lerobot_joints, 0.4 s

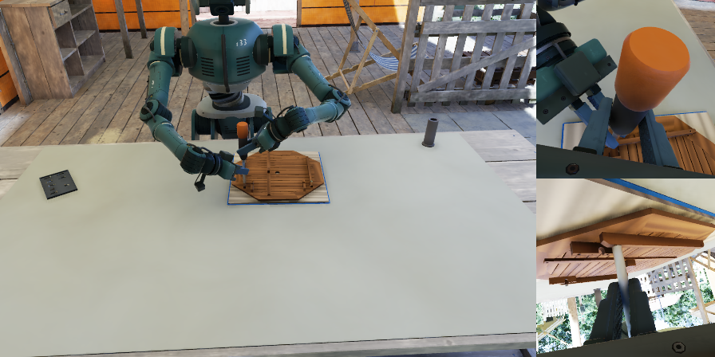R joints 64 3 -61 42 -68 94 -95, 481 55 79, -54 66 -52, -77 -63 1, 9. L joints 59 32 -52 81 -68 85 -68, 479 60 157, -26 -77 -58, -95 33 0, 29. Torso joints 324. Base. Camera 1610 95 793, -83 3 -55, 5 100 -1
{"right_j1.pos": 64.4, "right_j2.pos": 3.4, "right_j3.pos": -61.5, "right_j4.pos": 41.9, "right_j5.pos": -68.2, "right_j6.pos": 94.2, "right_j7.pos": -95.2, "right_grip.pos": 8, "left_j1.pos": 59.2, "left_j2.pos": 32.2, "left_j3.pos": -51.5, "left_j4.pos": 81.5, "left_j5.pos": -68.5, "left_j6.pos": 84.6, "left_j7.pos": -67.9, "left_grip.pos": 26, "t1.pos": 324.2, "forward.pos": 0.0, "left.pos": 0.0, "turn_left.pos": 0.0}

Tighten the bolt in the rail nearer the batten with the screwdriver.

{"right_j1.pos": 64.2, "right_j2.pos": 3.8, "right_j3.pos": -61.5, "right_j4.pos": 42.9, "right_j5.pos": -68.4, "right_j6.pos": 93.9, "right_j7.pos": -95.6, "right_grip.pos": 0, "left_j1.pos": 62.8, "left_j2.pos": 27.2, "left_j3.pos": -53.1, "left_j4.pos": 71.8, "left_j5.pos": -66.9, "left_j6.pos": 93.9, "left_j7.pos": -77.6, "left_grip.pos": 0, "t1.pos": 324.1, "forward.pos": 0.0, "left.pos": 0.0, "turn_left.pos": 0.0}
